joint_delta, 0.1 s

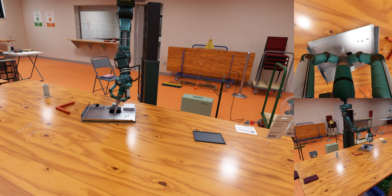R joints -83 24 81 13 -77 131, 156 478 120, 28 -3 -96, 59 -79 19, 24, tips 0 -21 136, 18 11 136, -16 9 136. Torso joints 747. Base. Camera 199 1485 494, -19 -92 -34, -98 19 5

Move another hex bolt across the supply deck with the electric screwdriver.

R494501499497501507485t500516489i484483485m513486487 B500500500
